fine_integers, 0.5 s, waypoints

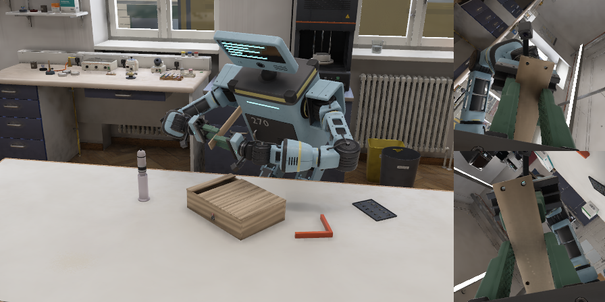R 471 -10 1006, 0 100 0, -50 0 -87, 33. L 497 14 991, 0 -100 0, 50 0 87, 22. Base. Camera 1858 1143 1643, -73 -58 -37, -63 78 1
47097,-1045,100641,-15350,4105,4082,3342,49725,1435,99110,15299,4101,-4078,2194,0,0,0

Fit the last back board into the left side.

47095,-1004,100654,-15343,4101,4090,2,49708,1444,99121,15300,4101,-4085,4594,0,2,1
